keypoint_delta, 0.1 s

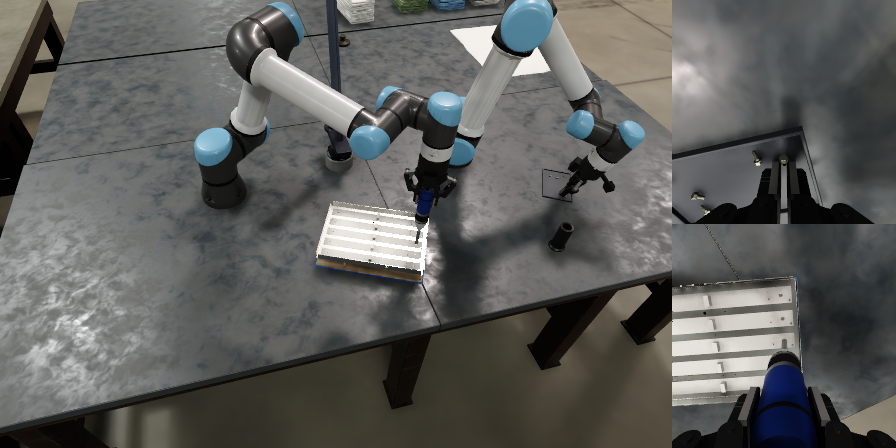R 241 844 854, -1 100 -1, 96 0 -28, 38. L 773 1046 1093, -25 96 16, -54 0 -84, 5. Camera 1076, 0 74 67, 100 0 0

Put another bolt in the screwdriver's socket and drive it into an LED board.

R500504501536500490464500510 L500502500497499495502499503
